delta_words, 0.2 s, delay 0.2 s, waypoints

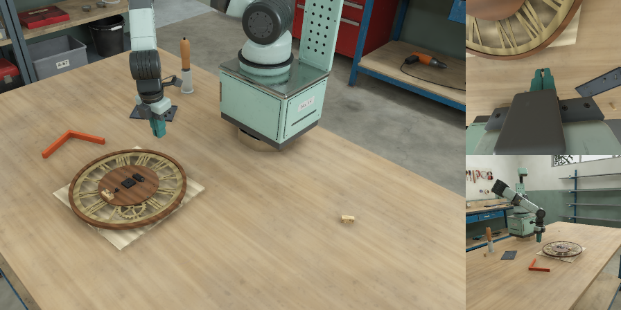R -203 709 1015, 6 99 8, -81 0 59, 6. Camera 791, 1 62 79, 100 -2 0

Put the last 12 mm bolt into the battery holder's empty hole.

R left 8 up 1 near 17 tipnear 3 ccw 8 tipleft 2 close 6
